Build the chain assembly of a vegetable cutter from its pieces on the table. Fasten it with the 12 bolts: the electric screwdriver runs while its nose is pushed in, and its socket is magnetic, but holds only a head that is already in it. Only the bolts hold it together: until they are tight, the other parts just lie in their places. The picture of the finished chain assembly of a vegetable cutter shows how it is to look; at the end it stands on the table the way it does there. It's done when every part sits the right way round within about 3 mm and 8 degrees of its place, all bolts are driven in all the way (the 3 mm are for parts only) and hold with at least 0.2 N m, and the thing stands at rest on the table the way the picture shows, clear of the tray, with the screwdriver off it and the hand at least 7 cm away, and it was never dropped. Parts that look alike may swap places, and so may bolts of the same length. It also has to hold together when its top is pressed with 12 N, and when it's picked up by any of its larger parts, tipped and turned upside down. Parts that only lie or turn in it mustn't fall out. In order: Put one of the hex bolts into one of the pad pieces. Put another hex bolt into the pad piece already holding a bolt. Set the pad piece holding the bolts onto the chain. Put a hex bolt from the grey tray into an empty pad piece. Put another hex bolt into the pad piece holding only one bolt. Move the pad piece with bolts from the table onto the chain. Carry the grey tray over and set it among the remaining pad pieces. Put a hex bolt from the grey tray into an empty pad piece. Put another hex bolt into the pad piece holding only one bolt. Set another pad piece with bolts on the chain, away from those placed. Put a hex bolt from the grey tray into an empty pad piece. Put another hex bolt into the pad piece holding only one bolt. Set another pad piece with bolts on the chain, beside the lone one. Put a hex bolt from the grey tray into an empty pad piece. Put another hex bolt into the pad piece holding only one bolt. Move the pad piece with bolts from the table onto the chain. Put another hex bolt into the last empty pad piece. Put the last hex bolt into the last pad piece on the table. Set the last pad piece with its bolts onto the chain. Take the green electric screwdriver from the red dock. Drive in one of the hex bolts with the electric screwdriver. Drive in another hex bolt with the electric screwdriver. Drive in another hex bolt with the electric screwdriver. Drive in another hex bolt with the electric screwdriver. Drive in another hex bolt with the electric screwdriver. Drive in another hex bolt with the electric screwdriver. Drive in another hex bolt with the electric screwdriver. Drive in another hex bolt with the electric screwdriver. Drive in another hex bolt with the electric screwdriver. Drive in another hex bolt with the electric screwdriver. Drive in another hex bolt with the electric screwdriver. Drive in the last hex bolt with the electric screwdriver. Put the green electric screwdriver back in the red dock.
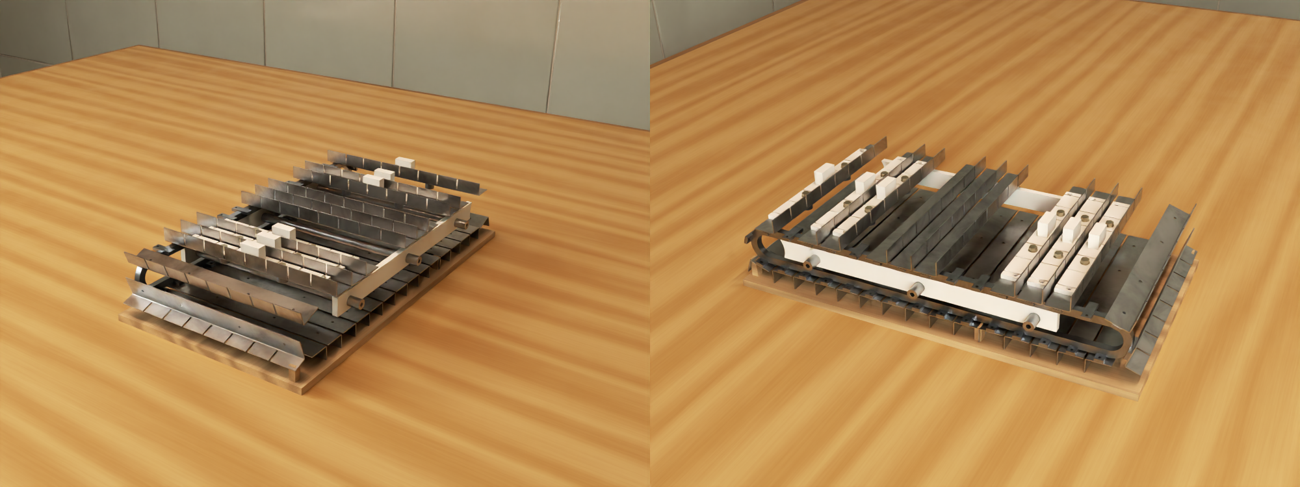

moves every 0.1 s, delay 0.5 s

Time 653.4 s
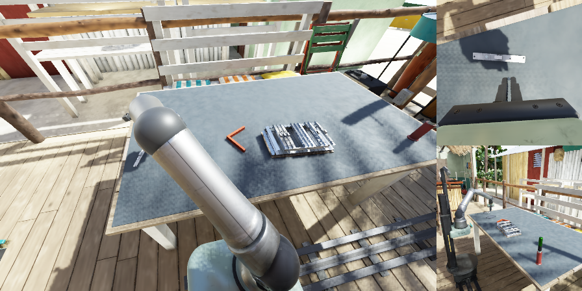C547 R413645383475597499498501600006e470554310

R500508500
hold
hold
hold
hold
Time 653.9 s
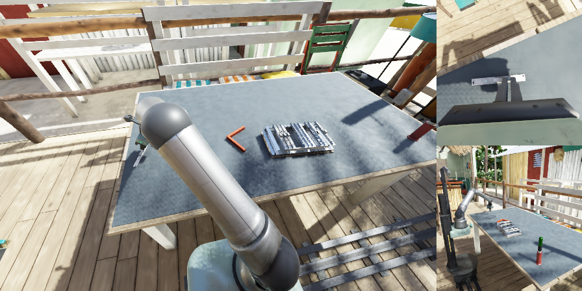C547 R404650383453588505512501599006e472553313

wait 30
R500502500
R500504500e497503499
R500505500
R500505500
R500504500
R500503499
hold
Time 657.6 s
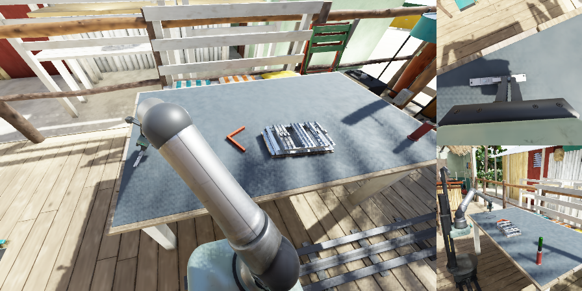C547 R404651383453588505511500599006e472553314

R500501500
hold
R500500501
R500500501
R499501501
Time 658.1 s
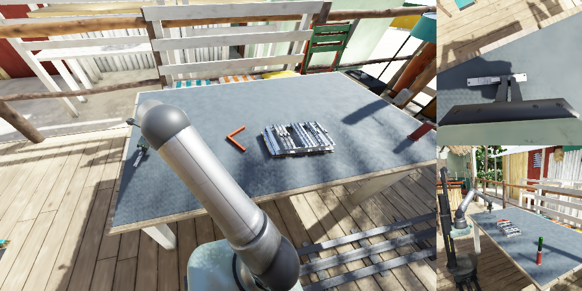C547 R404653383453588505511500599006e471554314

R499501500
R499500498
R500500497
R501501498
R502501500
